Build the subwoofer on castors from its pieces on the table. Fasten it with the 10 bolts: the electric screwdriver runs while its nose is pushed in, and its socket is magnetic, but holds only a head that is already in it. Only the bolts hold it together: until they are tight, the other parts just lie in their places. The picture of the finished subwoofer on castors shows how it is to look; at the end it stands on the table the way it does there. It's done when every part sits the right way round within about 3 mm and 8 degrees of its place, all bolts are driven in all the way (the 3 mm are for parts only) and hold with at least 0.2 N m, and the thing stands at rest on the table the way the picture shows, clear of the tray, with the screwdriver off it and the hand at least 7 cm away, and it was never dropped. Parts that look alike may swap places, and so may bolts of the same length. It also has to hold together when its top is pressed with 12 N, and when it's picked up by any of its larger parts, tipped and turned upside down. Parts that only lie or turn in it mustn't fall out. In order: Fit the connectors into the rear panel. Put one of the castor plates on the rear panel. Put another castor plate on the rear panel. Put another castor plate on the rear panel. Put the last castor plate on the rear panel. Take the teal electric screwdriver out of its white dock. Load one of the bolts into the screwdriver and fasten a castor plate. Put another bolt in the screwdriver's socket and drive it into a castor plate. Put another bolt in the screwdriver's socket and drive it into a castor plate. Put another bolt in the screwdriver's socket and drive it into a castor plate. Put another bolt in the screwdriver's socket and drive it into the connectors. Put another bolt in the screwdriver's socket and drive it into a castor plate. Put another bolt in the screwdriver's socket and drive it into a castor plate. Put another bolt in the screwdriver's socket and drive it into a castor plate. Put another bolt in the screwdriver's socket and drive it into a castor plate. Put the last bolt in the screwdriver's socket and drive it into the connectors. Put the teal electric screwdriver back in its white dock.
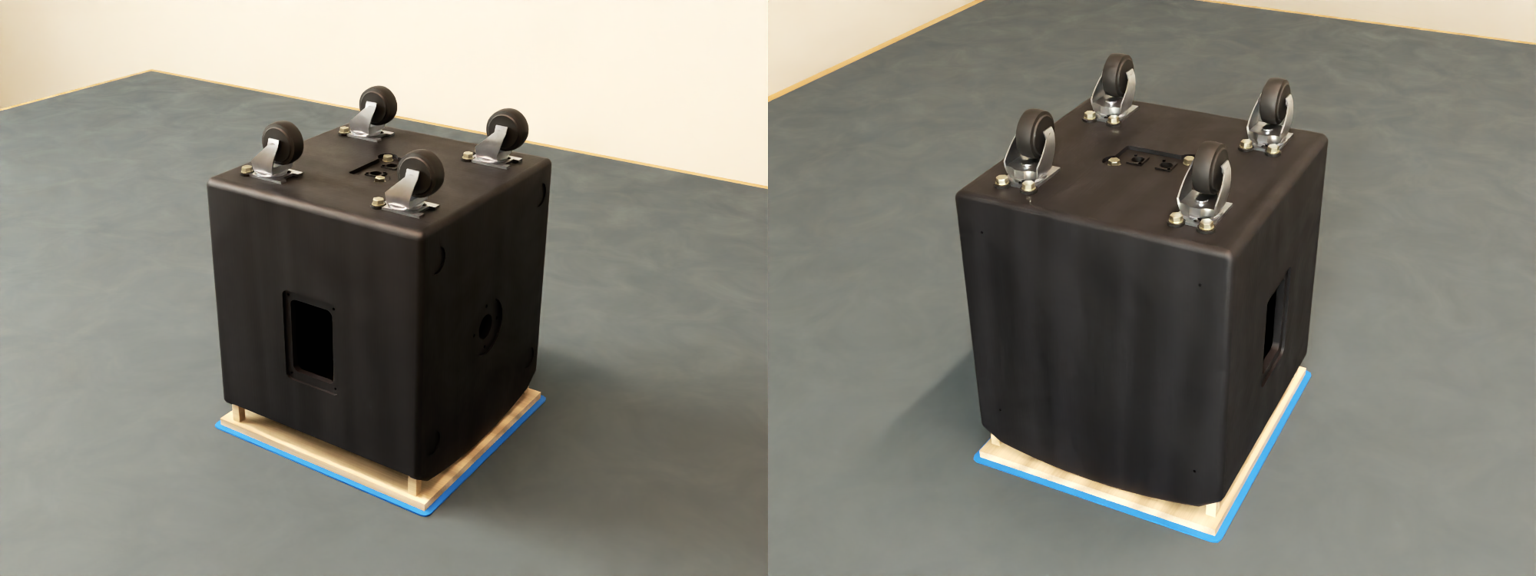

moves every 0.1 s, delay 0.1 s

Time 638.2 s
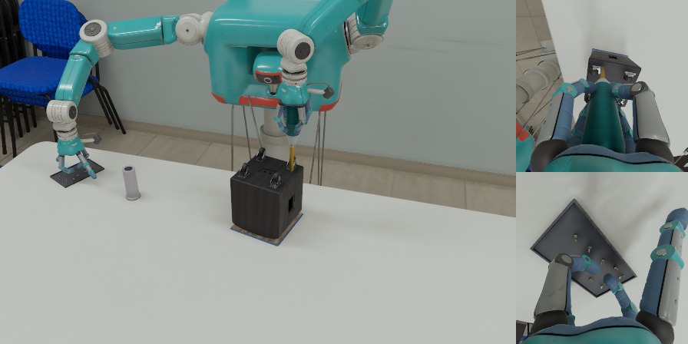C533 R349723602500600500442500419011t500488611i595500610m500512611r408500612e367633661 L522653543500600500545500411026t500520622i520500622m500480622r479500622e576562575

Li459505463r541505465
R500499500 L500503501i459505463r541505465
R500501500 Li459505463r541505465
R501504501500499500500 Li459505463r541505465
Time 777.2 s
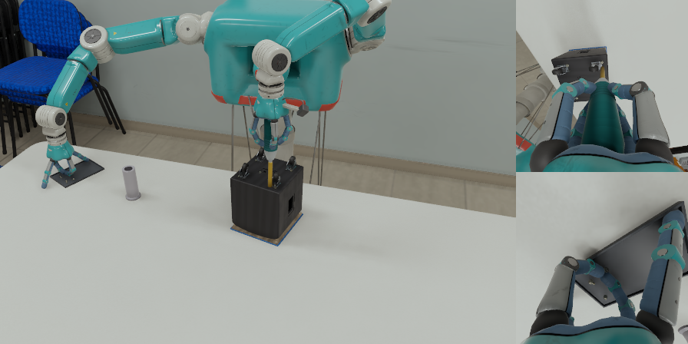C533 R338729604500600500586500449000t500495610i592500612m500506611r412500615e368637658 L508653525500600499520499402026t500520622i520500622m500480622r479500622e565578564

Rm500492494 Li458503463m502540469r540503467
Rt500506495m500490492 Li458503463m502540469r540503467
R501499500m500489492 Li458503463m502540469r540503467
R501496500t500507495 Li458503462m502540469r540503467
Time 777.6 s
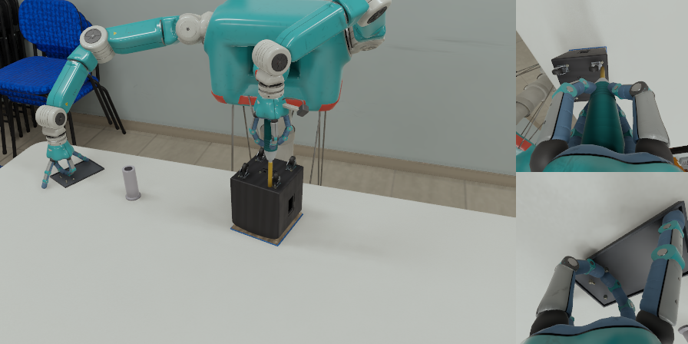C533 R338729604500600500586500449000t500495610i592500612m500506611r412500615e367636658 L508653525500600499520499402026t500520622i520500622m500480622r479500622e565578564

R501494500i495500504r506500504 Li458503463m502540469r540503467
R500494500i495500504r506500503 Li458503463m502540469r540503467
Ri494500504m500489491r504500502 Li458503463m502540469r540503467
Ri497500502r503500502 Li458503463m502540469r540503467
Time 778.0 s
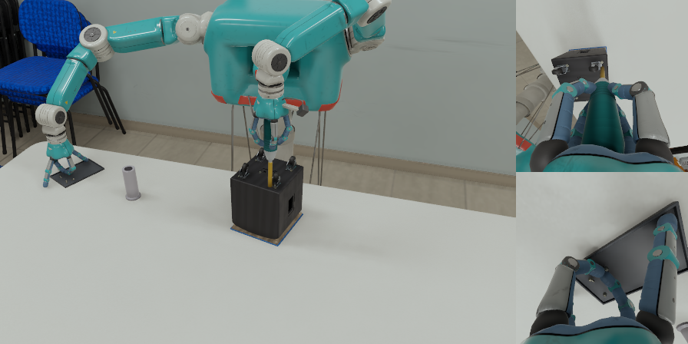C533 R338728604500600500586500449000t500495611i587500616m500506611r419500620e367635658 L508653525500600499520499402026t500520622i520500622m500480622r479500622e565578564

Rr504500502 Li458503462m502540469r540503467
Ri498500501r503500501 Li458503462m502540469r540503467
Rr501500500 Li458503463m502540469r540503467
Rr502500501 Li458503463m502540469r540503467
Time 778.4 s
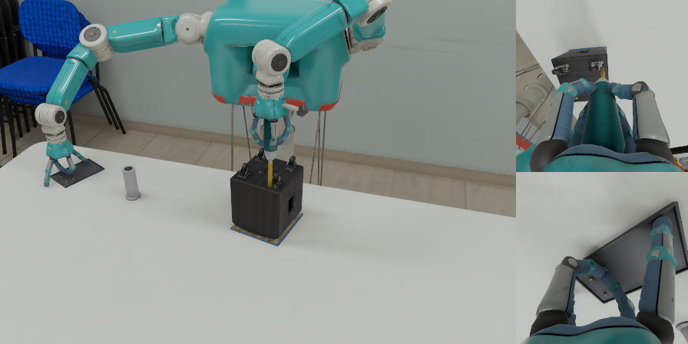C533 R338728604500600500586500449000t500495611i584500618m500506611r422500621e367635658 L508653525500600499520499402026t500520622i520500622m500480622r479500622e565578564

Ri497500502 Li458503463m502540469r540503467
Ri496500502 Li458503463m502540469r540503467
Ri497500502 Li458503463m502540469r540503467
Li458503462m502540469r540503467
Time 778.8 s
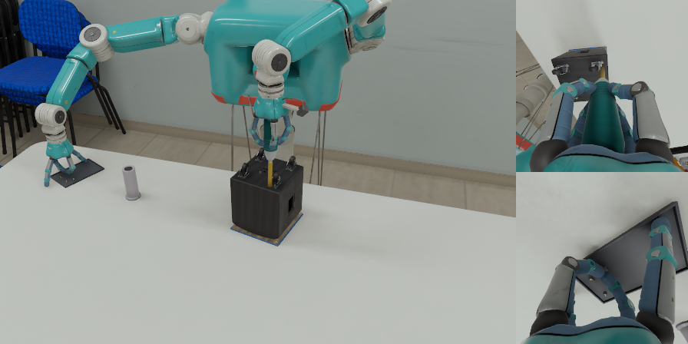C533 R338728604500600500586500449000t500495611i583500619m500506611r423500621e367635658 L508653525500600499520499402026t500520622i520500622m500480622r479500622e565578564

Ri497500501 Li458503462m502540469r540503467
Ri499500501 Li458503463m502540469r540503467
Ri498500501 Li458503463m502540469r540503467
Li458503463m502540469r540503467
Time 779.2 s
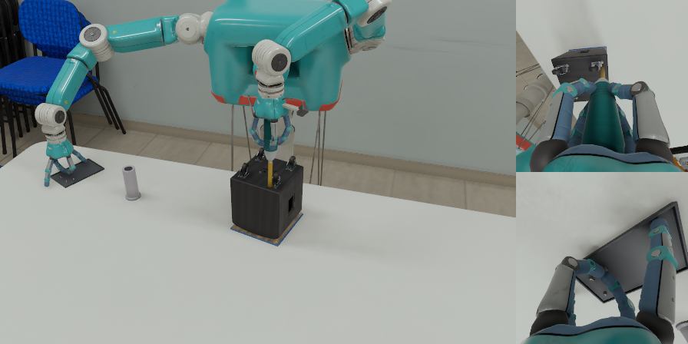C533 R338728604500600500586500449000t500495611i583500619m500506611r423500621e367635658 L508653525500600499520499402026t500520622i520500622m500480622r479500622e565578564

Ri499500500 Li458503463m502540469r540503467
Ri498500501 Li458503462m502540469r540503467
Ri497500502 Li458503462m502540469r540503467
Ri496500502 Li458503463m502540469r540503467
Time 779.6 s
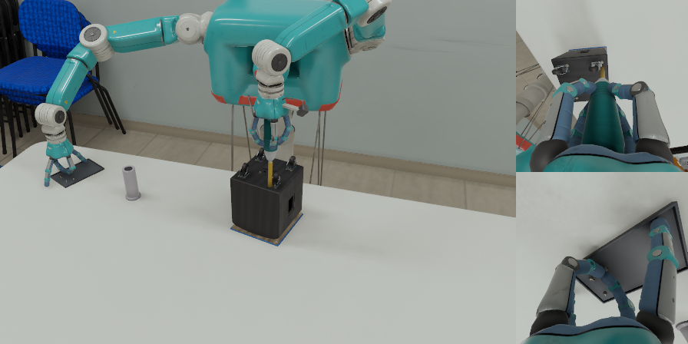C533 R338728604500600500586500449000t500495611i583500619m500506611r423500622e367635658 L508653525500600499520499402026t500520622i520500622m500480622r479500622e565578564

Ri497500502 Li458503463m502540469r540503467
Ri498500501 Li458503463m502540469r540503467
Ri497500501 Li458503462m502540469r540503467
Ri498500501 Li458503463m502540469r540503467
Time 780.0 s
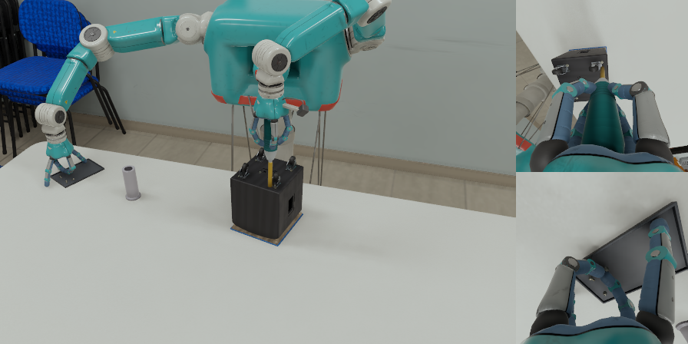C533 R338728604500600500586500449000t500495611i582500619m500506611r423500622e367635658 L508653525500600499520499402026t500520622i520500622m500480622r479500622e565578564

Ri497500502 Li458503463m502540469r540503467
Ri496500502 Li458503463m502540469r540503467
Ri497500502 Li458503463m502540469r540503467
Ri498500501 Li458503462m502540468r540503466
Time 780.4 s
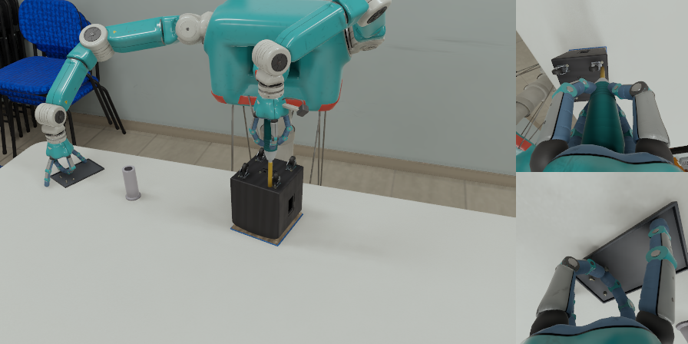C533 R338728604500600500586500449000t500495611i582500619m500506611r423500622e367635658 L508653525500600499520499402026t500520622i520500622m500480622r479500622e565578564

Ri497500501 Li458503462m502540469r540503467
Ri498500501 Li458503463m502540469r540503467
Ri497500502 Li458503463m502540469r540503467
Ri496500502 Li458503463m502540469r540503467
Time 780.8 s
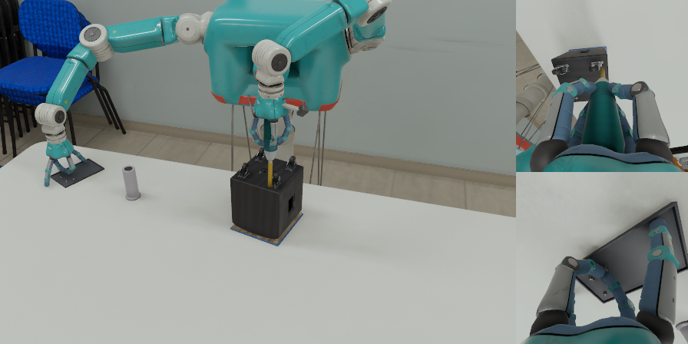C533 R338728604500600500586500449000t500495611i582500619m500506611r423500622e367635658 L508653525500600499520499402026t500520622i520500622m500480622r479500622e565578564

Rt500506495i497500502 Li458503462m502540468r540503466
Ri498500501 Li458503462m502540468r540503466
Ri497500501 Li458503463m502540469r540503467
Ri498500501 Li458503463m502540469r540503467
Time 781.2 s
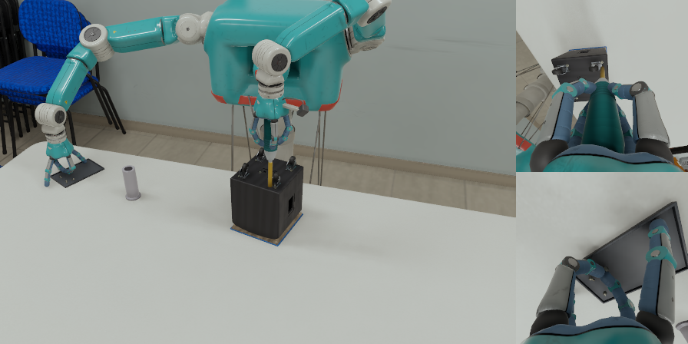C533 R338728604500600500586500449000t500495611i581500619m500506611r423500622e367635658 L508653525500600499520499402026t500520622i520500622m500480622r479500622e565578564

Ri497500502 Li458503463m502540469r540503467
Ri496500502 Li458503462m502540469r540503467
Ri497500501 Li458503462m502540468r540503466
Ri498500501 Li458503462m502540468r540503466
